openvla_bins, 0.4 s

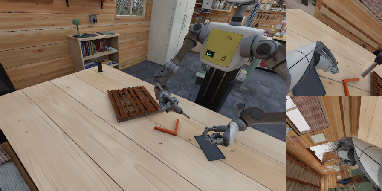R 142 5 513, 50 -23 -83, -50 71 -50, 0, tips 25 83 119, 25 83 98, 6 40 70, -12 35 65. L 293 188 626, -85 14 51, 28 -70 65, 0, tips 19 -45 123, 20 -57 123, 7 -48 68, -11 -46 61. Base. Camera 605, 9 -82 -57

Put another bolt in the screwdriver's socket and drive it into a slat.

134 132 133 128 128 127 1 128 128 128 128 128 128 128 128 128 128 128 128 126 126 125 129 127 129 0 128 128 128 128 128 128 128 128 128 128 128 128 128 128 128
